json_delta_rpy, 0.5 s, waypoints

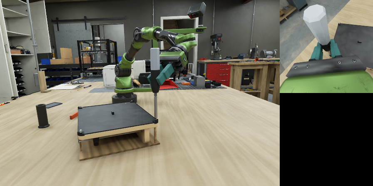R 580 181 228, 59 -59 -56, -71 -71 0, 28. Camera 1141 149 301, -98 -4 -20, -3 100 -3

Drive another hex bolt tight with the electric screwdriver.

{"arm": {"position": {"x": -0.7, "y": -0.2, "z": -3.9}, "rotation": {"roll": -0.1, "pitch": -0.1, "yaw": 0.0}, "grip": 0.00}}
